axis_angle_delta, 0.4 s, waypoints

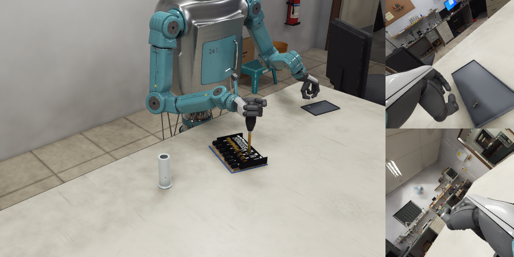R 584 -200 210, 87 50 7, 50 -87 2, 0, tips 36 63 103, 19 35 72, 5 34 71. L 407 338 20, 17 -5 -98, -16 -99 2, 3, tips 18 -34 106, 18 -60 108, 6 -43 74. Base. Camera 1350 -1232 823, -65 58 -48, 67 75 0

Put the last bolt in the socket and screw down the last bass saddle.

right position: 0.0 0.0 0.0; rotation: -0.66 0.75 0.08 0.2; thumb: -0.2 0.3 -0.1; index: 0.2 1.0 -1.5; middle: 0.0 1.0 -1.5
left position: 2.2 -4.4 -1.3; rotation: 0.02 0.02 -1.00 5.3; thumb: 0.0 0.0 0.0; index: 0.0 0.0 0.0; middle: 0.0 0.0 -0.1
